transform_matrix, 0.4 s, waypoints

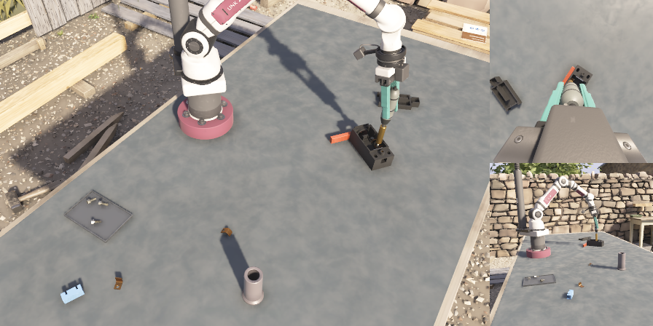R 469 -228 159, 16 -20 -97, -81 -59 -1, 30. Camera -66 -1007 880, 13 67 -73, 98 -18 0
matrix: 0.568 -0.808 0.159 0.469 -0.783 -0.589 -0.199 -0.228 0.255 -0.011 -0.967 0.159; gripper: 0.030

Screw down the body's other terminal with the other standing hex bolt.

matrix: 0.567 -0.808 0.159 0.469 -0.783 -0.589 -0.199 -0.228 0.255 -0.011 -0.967 0.154; gripper: 0.000
